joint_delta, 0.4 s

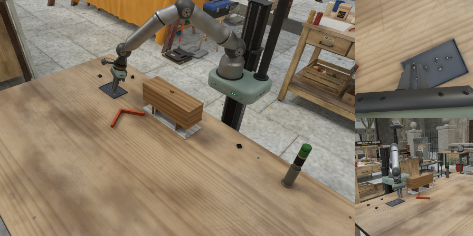R joints 30 49 -5 82 16 32 -26, 616 -355 809, 30 -11 -95, -32 -95 0, 11. Torso joints 455. Base. Camera 1252 696 1620, -57 -51 -65, -70 71 6

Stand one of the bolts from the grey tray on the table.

R507525511503502473488500
